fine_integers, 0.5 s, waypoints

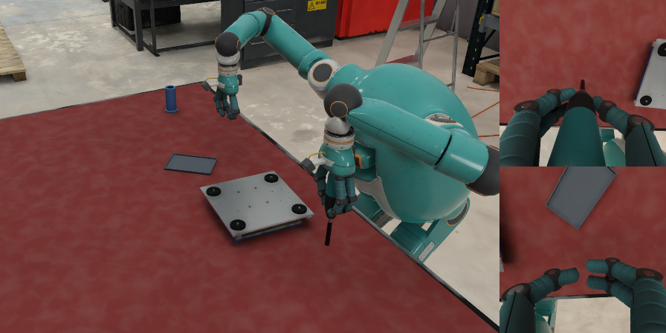R 385 -346 139, 0 0 -100, 0 -100 0, 8, tips 0 -13 129, 12 12 130, -12 12 130. L 465 299 238, 0 0 -100, 0 -100 0, 22, tips 0 20 145, 12 -18 146, -12 -21 146. Base. Camera 1092 1063 913, -42 -75 -52, -88 48 2
38452,-34645,13911,-31392,25,-16,777,0,-1304,12920,1152,1175,13027,-1151,1193,13042,46507,29930,23839,31382,-2,-64,2156,0,1954,14532,1151,-1757,14595,-1152,-2068,14597,0,0,0

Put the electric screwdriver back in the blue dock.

38474,-34675,13877,-31385,24,-14,793,0,-1232,12933,1151,1122,13015,-1152,1178,13033,46512,29872,23944,31393,-3,-68,700,0,-1244,12882,1152,450,13617,-1151,839,13279,-227,-4287,10
